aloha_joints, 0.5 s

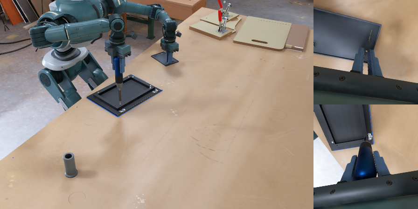R joints 123 52 -108 97 -70 97 -37, 456 -276 222, 0 -1 -100, 99 -17 0, 35. L joints 63 51 -66 106 -105 97 116, 446 241 23, 0 0 -100, 91 -42 0, 11. Torso joints 270. Base. Camera 1247 -1395 991, -39 72 -58, 88 48 2
[1.107, 0.891, -1.147, 1.849, -1.831, 1.694, 2.016, 0.10, 2.143, 0.914, -1.879, 1.701, -1.223, 1.687, -0.648, 0.32, 0.270, 0.000, 0.000, 0.000]

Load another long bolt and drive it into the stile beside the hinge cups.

[1.091, 0.904, -1.150, 1.862, -1.840, 1.681, 2.018, 0.10, 2.129, 0.918, -1.882, 1.713, -1.233, 1.673, -0.643, 0.00, 0.270, 0.000, 0.000, 0.000]
